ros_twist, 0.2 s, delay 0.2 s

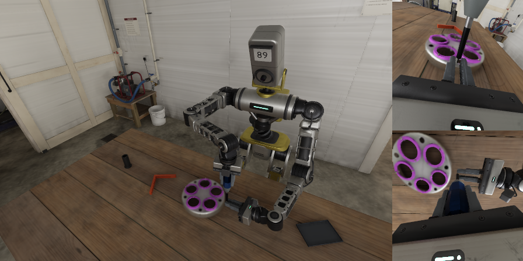R 480 -4 205, 0 0 -100, -25 97 0, 33. L 479 5 70, -3 -99 -16, -100 3 0, 11. Base. Camera 1021 246 854, -68 -50 -54, -55 83 -7

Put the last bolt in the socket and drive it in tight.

right_twist: {linear: {x: 0.092, y: -0.137, z: -0.006}, angular: {x: 0.00, y: 0.00, z: 0.00}}
right_gripper: {position: 0.023}
left_twist: {linear: {x: 0.004, y: 0.060, z: 0.044}, angular: {x: 0.00, y: 0.00, z: 0.00}}
left_gripper: {position: 0.011}
cmd_vel: {linear: {x: 0.000, y: 0.000}, angular: {z: 0.00}}
